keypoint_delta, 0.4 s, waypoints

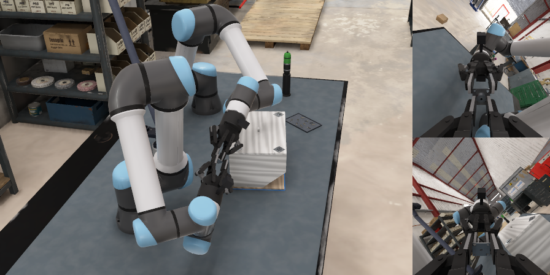R -9 879 1253, 27 -34 90, 75 66 3, 30. L -9 876 1305, -40 48 -78, -74 -67 -3, 16. Camera 1143, -3 53 85, 100 6 0

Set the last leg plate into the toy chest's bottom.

R500500500489491500511509500 L500500500506505500494495499
